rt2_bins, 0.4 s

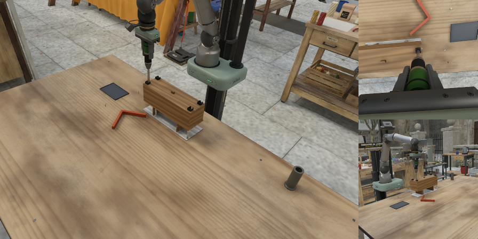R 555 51 1076, -2 -1 -100, 2 -100 1, 33. Base. Camera 1249 896 1620, -57 -51 -65, -70 71 6

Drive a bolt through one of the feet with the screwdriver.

0 128 127 132 128 126 135 202 128 128 128
